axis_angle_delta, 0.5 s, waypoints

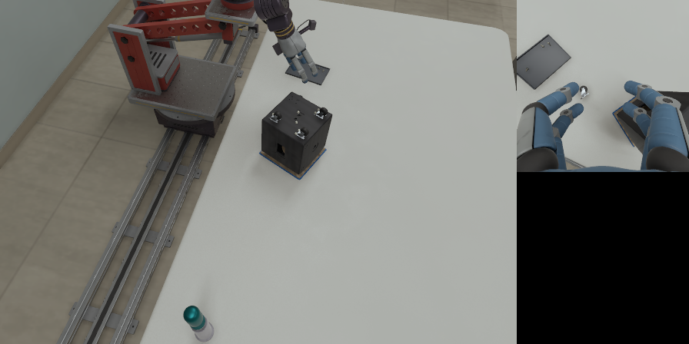R 664 -456 172, 43 8 -90, 57 -80 20, 65, tips 19 -42 147, 18 39 147, -18 39 147, -18 -39 147. Base. Camera 774 -1385 1001, -15 52 -84, 96 27 0

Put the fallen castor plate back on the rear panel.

position: 0.5 5.2 -11.2; rotation: -0.22 0.70 0.68 31.8; gripper: 5.8; thumb: 0.0 0.4 0.0; index: 0.0 -0.1 -0.1; middle: 0.0 -0.1 -0.1; ring: 0.0 0.1 -0.1
